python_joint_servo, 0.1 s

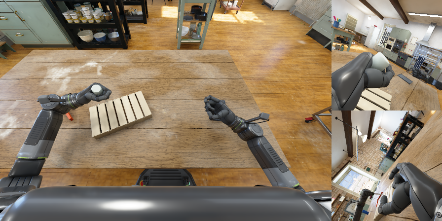R joints -11 39 -2 112 140 -42 -2, 373 -170 925, -6 98 21, 100 6 0, 30, tips 16 16 107, 16 78 107, 6 44 74, -10 40 66, -21 39 59. L joints 8 46 3 99 132 -66 -18, 403 230 948, -22 -93 -30, -85 33 -41, 0, tips 35 -63 103, 20 -37 69, 5 -35 69, -9 -31 64, -22 -30 62. Torso joints 251. Base. Head 0 53. Camera 101 1 1325, 53 0 -85, 0 -100 0
right.servo_j([-0.188, 0.686, -0.029, 1.959, 2.447, -0.727, -0.028])
right.gripper.move(0.030)
right.move_thumb(0.016, 0.016, 0.107)
right.move_index(0.016, 0.078, 0.107)
right.move_middle(0.006, 0.044, 0.074)
right.move_ring(-0.010, 0.040, 0.066)
right.move_little(-0.021, 0.039, 0.059)
left.servo_j([0.137, 0.804, 0.047, 1.736, 2.300, -1.150, -0.309])
left.gripper.move(0.000)
left.move_thumb(0.035, -0.063, 0.103)
left.move_index(0.020, -0.037, 0.069)
left.move_middle(0.005, -0.035, 0.069)
left.move_ring(-0.009, -0.031, 0.064)
left.move_little(-0.022, -0.030, 0.062)
torso.move(0.251)
base.move(0.000, 0.000, 0.000)
head.move(0.001, 0.931)

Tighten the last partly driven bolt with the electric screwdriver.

right.gripper.move(0.029)
right.move_thumb(0.015, 0.016, 0.107)
left.servo_j([0.135, 0.823, 0.051, 1.748, 2.293, -1.138, -0.289])
left.move_thumb(0.034, -0.065, 0.102)
left.move_index(0.021, -0.046, 0.056)
left.move_middle(0.006, -0.046, 0.060)
left.move_ring(-0.010, -0.043, 0.053)
left.move_little(-0.023, -0.041, 0.048)
